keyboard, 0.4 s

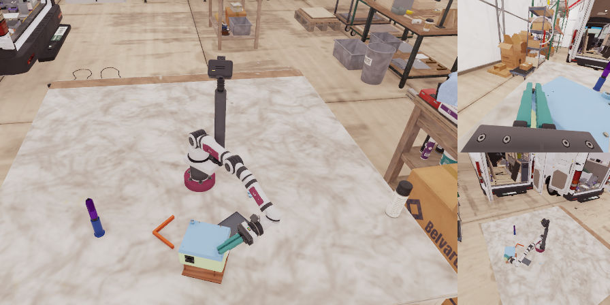R 7 1073 757, -83 16 -53, -54 0 84, 6. Camera 1292, 2 63 78, 100 -3 0

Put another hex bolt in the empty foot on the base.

> f3 x6
